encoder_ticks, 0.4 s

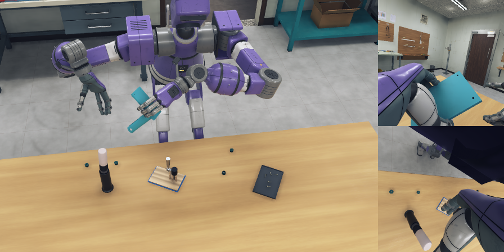R joints 27 74 45 122 103 -106 -114, 389 -395 322, 77 -13 -62, -40 67 -63, 96, tips 15 -12 123, 21 105 125, 4 106 125, -13 106 122. L joints 115 20 -73 116 49 -46 92, 436 -202 362, -12 -76 -64, -85 41 -33, 49, tips 15 -13 123, 21 -80 125, 4 -73 124, -13 -77 120. Torso joints 380. Base. Camera 1502 -246 1362, -68 13 -72, 17 99 3
2359,2886,2560,3431,3221,847,755,96,15,-12,123,21,105,125,4,106,125,-13,106,122,3359,2280,1215,3373,2606,1524,3090,49,15,-13,123,21,-80,125,4,-73,124,-13,-77,120,380,0,0,2048

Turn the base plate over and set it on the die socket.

2333,2943,2534,3429,3162,851,1003,96,15,-12,123,21,106,124,4,106,125,-13,107,122,3479,2281,1133,3294,2790,1421,2903,34,18,-52,113,21,-58,121,5,-60,121,-13,-72,120,380,0,0,2048
